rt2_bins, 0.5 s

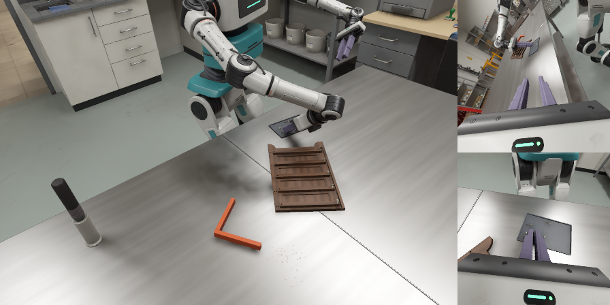R 409 -206 20, -67 27 -69, 37 93 0, 6. L 439 282 124, 10 -91 -41, -77 19 -61, 27. Base. Camera 798 -1084 703, -48 61 -64, 82 56 -8

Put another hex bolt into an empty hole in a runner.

0 132 113 164 117 98 130 255 128 128 128 128 128 128 201 128 128 128
